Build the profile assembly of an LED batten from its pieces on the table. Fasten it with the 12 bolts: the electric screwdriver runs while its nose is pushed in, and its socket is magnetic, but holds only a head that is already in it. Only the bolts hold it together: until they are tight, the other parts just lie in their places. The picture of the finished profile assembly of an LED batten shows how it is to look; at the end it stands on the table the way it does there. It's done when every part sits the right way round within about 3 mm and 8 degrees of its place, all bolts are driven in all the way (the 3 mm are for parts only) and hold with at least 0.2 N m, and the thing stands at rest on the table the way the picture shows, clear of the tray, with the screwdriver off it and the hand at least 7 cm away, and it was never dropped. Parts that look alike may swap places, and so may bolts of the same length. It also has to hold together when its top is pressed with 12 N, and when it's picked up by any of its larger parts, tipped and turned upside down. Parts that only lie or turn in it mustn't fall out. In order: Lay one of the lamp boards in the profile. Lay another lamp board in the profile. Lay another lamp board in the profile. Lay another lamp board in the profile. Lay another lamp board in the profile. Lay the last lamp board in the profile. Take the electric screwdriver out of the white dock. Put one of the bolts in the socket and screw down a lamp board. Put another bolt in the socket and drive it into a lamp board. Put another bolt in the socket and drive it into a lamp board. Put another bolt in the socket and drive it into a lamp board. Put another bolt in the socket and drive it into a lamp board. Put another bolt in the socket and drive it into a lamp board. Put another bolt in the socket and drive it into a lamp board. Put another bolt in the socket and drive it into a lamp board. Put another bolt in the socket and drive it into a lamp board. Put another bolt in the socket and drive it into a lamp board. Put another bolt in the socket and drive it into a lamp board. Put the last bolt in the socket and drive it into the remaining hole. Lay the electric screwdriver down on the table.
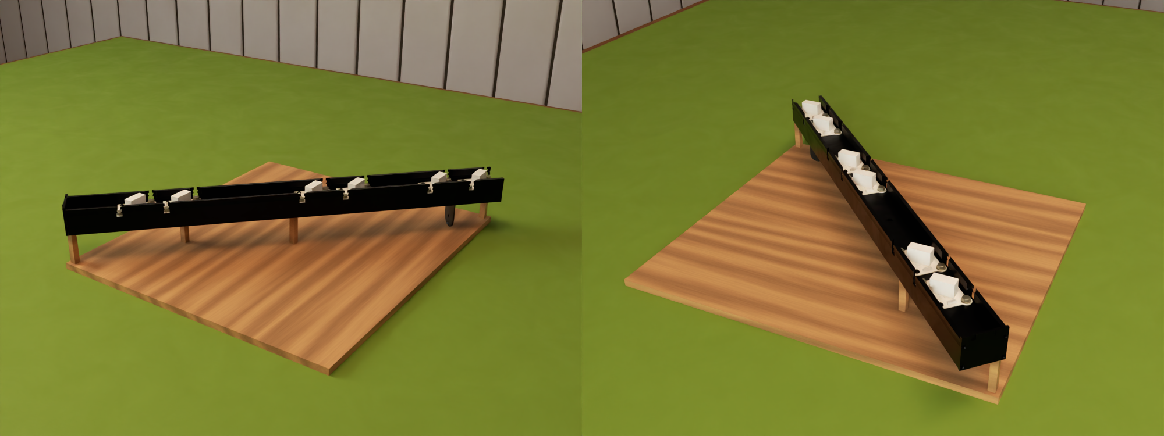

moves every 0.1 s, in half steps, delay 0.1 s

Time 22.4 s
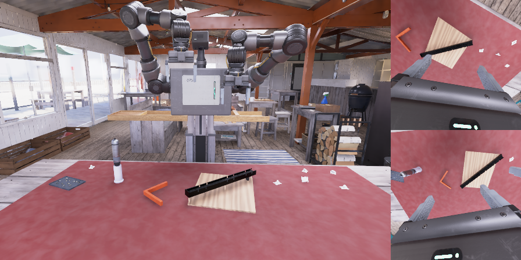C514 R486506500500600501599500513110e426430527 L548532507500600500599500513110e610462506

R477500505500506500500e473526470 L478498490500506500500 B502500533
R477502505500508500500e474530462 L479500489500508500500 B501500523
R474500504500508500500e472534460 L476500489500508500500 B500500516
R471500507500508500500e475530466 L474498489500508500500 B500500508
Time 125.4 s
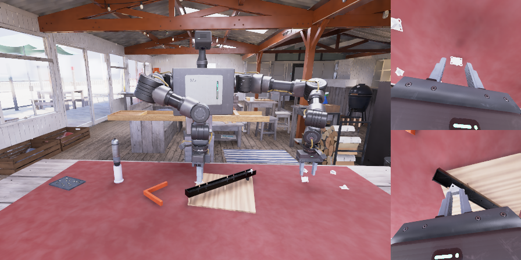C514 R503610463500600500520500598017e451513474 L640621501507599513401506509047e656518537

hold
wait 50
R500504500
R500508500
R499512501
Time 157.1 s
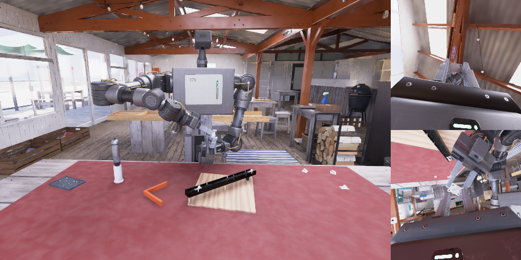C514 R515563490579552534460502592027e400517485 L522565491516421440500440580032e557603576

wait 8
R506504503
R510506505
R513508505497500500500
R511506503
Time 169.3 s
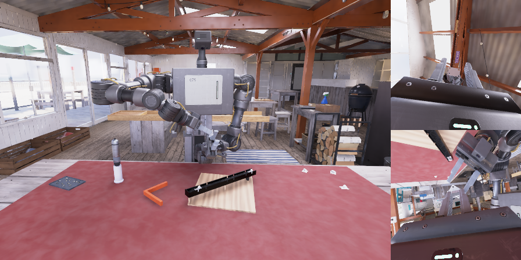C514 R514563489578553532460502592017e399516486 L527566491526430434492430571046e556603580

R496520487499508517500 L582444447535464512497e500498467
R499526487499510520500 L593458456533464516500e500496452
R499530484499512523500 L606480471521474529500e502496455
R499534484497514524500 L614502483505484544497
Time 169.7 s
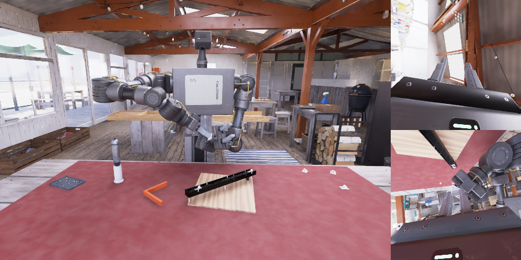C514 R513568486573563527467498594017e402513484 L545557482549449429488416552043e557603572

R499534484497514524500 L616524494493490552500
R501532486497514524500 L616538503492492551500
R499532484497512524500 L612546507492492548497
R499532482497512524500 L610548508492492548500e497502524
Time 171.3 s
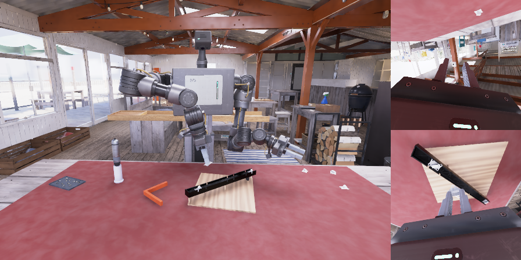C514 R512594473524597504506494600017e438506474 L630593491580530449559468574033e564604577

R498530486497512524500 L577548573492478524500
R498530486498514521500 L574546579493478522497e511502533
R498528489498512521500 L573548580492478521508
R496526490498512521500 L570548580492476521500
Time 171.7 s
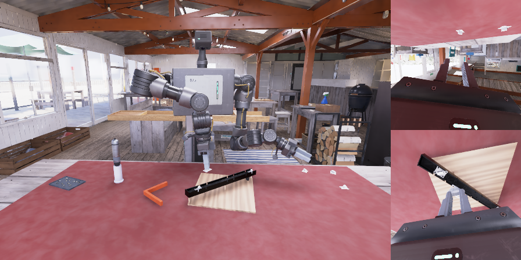C514 R512600470509600501516497599017e449507474 L645603505582541459551481584031e569605584

R498524491498510515500 L568548581492476521500
R499524493498506513500 L568546578493478522497
R499524496498504507500 L567546577493478522500
R499522499500502503500 L566544575495480521496
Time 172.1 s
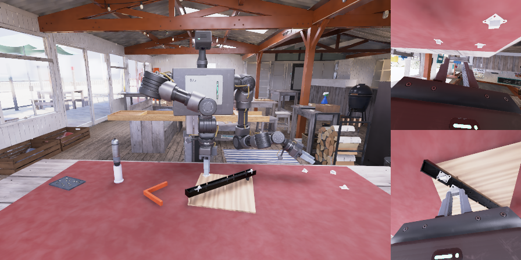C514 R511606469500600500521500598017e457510475 L661613523580553471537494593027e578604593

R499522499e506508500 L558544567495482518500
R499518499 L548546556495484515500e538486554
R501514499 L529548535495490510500
R501510499 L515542516
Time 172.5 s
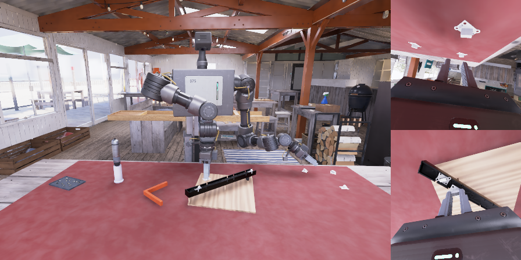C514 R511609469500600500521500598017e458511475 L670623533577559476529500596027e586602603

R499510501 L500530503500500500504
hold
hold
L499500499500500500497
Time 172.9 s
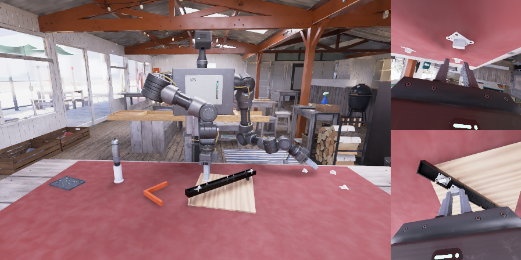C514 R511610469500600500521500598017e458512475 L670625533578559477529500596031e586601605

hold
hold
R500500500
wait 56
R500502500
R500504500
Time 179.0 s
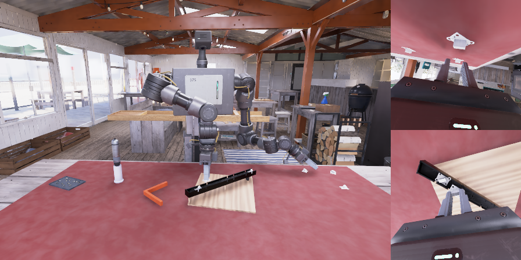C514 R511610469500600500521500598017e458512475 L670625533578559477529500596028e586601605

R500508500
R500510500
R501510501
R501510501
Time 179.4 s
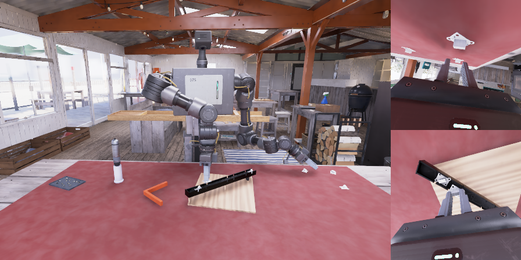C514 R511612469500600500521500598017e458513475 L670625533578559477529500596028e586601605

R500510500
R499510499
R500510500
R500508500
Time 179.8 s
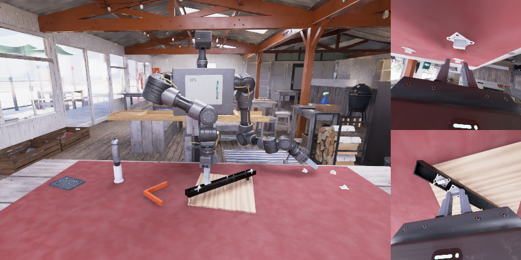C514 R511614469500600500521500598017e459515475 L670625533578559477529500596028e586601605

R500508500
R500508500
R499508501
R499506501
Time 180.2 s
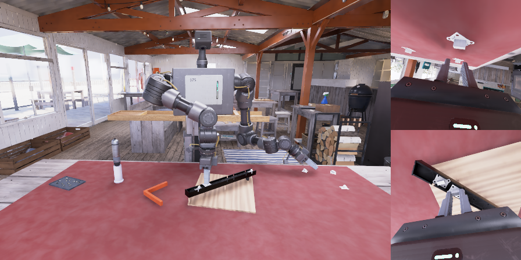C514 R511615469500600500521500598017e459516475 L670625533578559477529500596028e586601605

R500508500
R500508500
R500506500
R500502500
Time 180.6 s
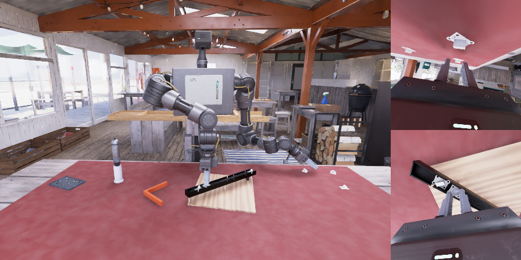C514 R511617469500600500521500598017e459517475 L670625533578559477529500596028e586601605

hold
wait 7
R499502499
R499504499
hold
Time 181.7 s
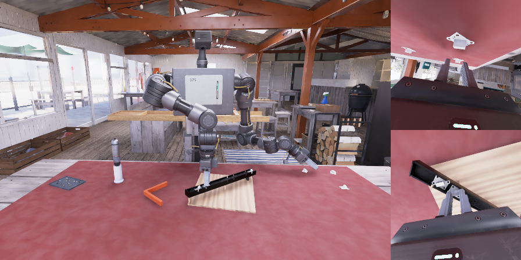C514 R511618468500600500521500598017e459517475 L670625533578559477529500596028e586601605

R499504501
hold
R500504500
R500504500
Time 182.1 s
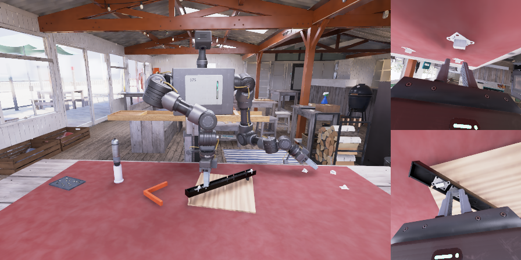C514 R511618469500600500521500598017e459518475 L670625533578559477529500596028e586601605

R500500500
hold
hold
hold
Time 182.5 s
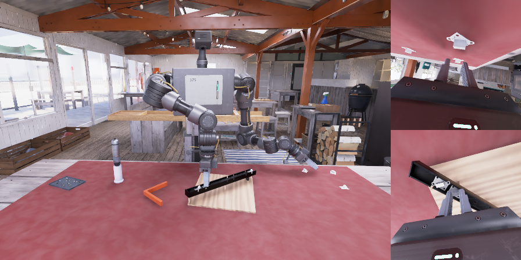C514 R511618469500600500521500598017e459518475 L670625533578559477529500596028e586601605

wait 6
R500500500500500500515
R500500500500500500506
hold
hold
hold
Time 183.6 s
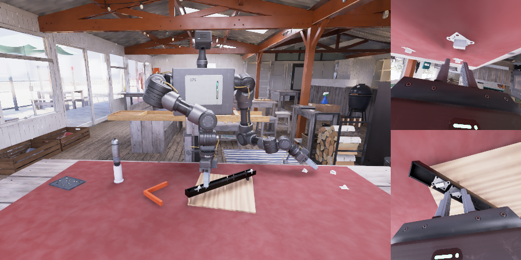C514 R511618469500600500521500598023e459518475 L670625533578559477529500596028e586601605

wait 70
L499492499506508497500
L496484496513518496500
L495472494524532494500
L492464494531542493500
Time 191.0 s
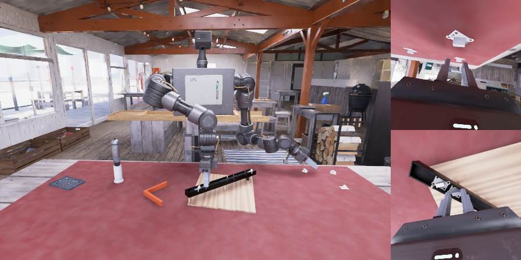C514 R511618469500600500521500598023e459518475 L669623532577559474536494593028e589600608

L490458492537548491500
L489456491540550491500
L489456491540552491500
L490456492539552492500e614422578
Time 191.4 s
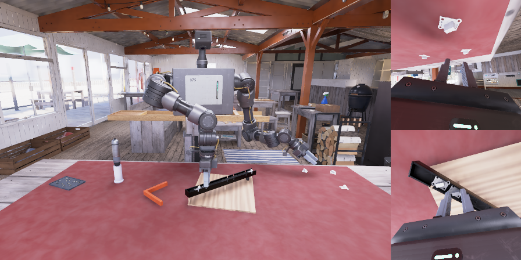C514 R511618469500600500521500598023e459518475 L667615530570562465563469571028e602594618

L492466497533546492500e633396582
L493478501526536493500
L489490502520530498500
L490492504520530498500e605400518
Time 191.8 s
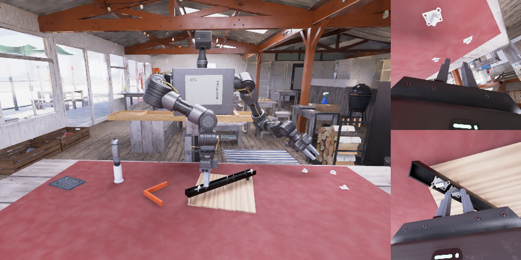C514 R511618469500600500521500598023e459518475 L666609530563566460577452542028e625575630

L491494508524538497500
L492498512528550499500
L492498515533556500500
L491500517534558499500e557420491
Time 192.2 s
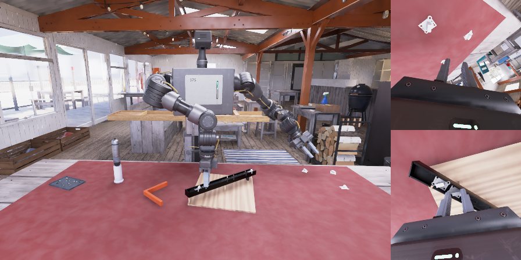C514 R511618469500600500521500598024e459518475 L664607532553572455583445509028e644552630

R500500500 L491498517536558498500e524466494
L491500517533556497500e510490493
L492500515534558496500e515486487
L492506515534558496500e521482478
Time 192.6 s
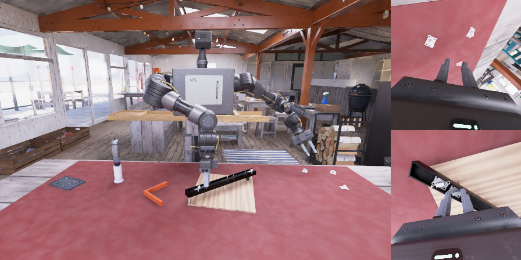C514 R511618469500600500521500598023e459518475 L662607535536581455576446464028e648548629

L491508511534556499500
L490516509535556503500
L487524504537556505500
L487532498536556507500
